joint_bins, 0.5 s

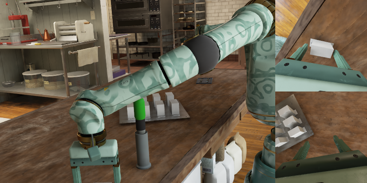R joints 79 63 -82 112 85 -74 -125, 527 -277 155, 41 14 -90, 33 -94 0, 81. L joints 51 77 -64 49 120 -80 -71, 356 708 52, 0 0 -100, 88 48 0, 87. Torso joints 307. Base. Camera -124 1244 476, 52 -82 -25, -85 -52 -7

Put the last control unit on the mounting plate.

128 128 128 128 128 128 128 187 125 120 129 117 127 132 121 201 128 128 128 128
